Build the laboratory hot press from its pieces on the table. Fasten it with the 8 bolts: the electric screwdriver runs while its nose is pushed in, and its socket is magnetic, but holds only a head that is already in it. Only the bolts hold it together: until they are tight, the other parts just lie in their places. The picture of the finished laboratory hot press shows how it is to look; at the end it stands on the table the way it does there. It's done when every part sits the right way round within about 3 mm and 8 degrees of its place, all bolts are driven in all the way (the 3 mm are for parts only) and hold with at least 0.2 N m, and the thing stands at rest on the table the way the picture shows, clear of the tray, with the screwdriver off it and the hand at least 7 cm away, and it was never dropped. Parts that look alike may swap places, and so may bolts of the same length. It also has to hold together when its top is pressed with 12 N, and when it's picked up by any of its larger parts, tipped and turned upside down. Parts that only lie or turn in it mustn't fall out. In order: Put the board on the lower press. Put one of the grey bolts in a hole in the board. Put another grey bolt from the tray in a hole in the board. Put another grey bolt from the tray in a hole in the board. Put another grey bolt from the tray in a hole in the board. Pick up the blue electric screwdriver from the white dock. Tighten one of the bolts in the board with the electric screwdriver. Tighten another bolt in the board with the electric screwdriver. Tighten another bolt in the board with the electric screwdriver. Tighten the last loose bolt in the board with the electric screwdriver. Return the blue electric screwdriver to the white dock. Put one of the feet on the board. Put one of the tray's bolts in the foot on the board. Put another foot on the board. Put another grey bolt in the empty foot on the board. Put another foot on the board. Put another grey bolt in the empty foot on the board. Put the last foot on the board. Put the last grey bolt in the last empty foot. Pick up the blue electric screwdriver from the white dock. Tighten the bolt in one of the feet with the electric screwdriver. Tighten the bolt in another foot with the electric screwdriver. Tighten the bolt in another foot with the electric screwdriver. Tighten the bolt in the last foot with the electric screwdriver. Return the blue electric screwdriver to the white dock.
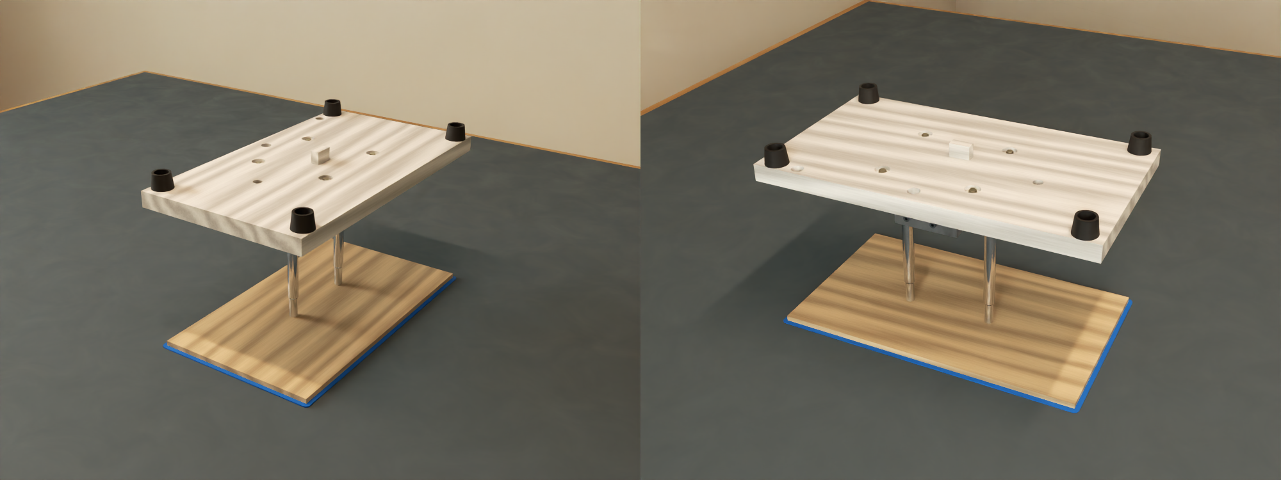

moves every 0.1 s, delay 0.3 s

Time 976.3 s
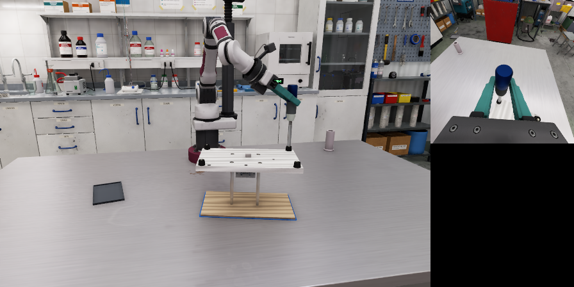C516 R560534478579557522526501404030

hold
hold
hold
hold
hold
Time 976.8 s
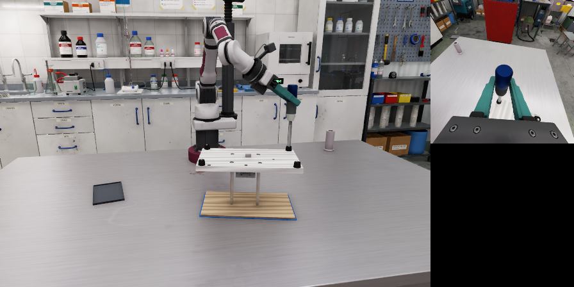C516 R560534478579557522526501404030

hold
hold
hold
hold
hold
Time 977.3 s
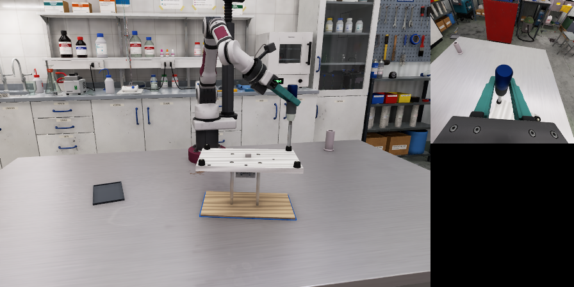C516 R560534478579557522526501404030

hold
hold
R500502500
R500503501
R501503501
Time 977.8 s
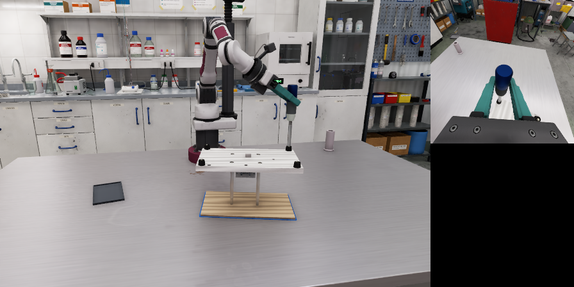C516 R560534478579557522526501404030

R501503501
hold
R500503500
hold
hold
